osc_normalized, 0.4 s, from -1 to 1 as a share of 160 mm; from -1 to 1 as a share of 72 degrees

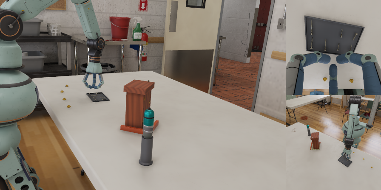R 438 166 58, -7 -5 -100, -43 -90 7, 15, tips 0 -16 133, 13 8 132, -13 7 132. Base. Camera -101 -1245 494, 50 81 -29, 86 -51 6

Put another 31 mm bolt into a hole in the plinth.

[-0.021, 0.116, -0.175, 0.024, -0.013, -0.067, 0.79, 0.000, 0.000, 0.000, 0.000, 0.000, 0.000, 0.000, 0.000, 0.000, 0.000, 0.000, 0.000]
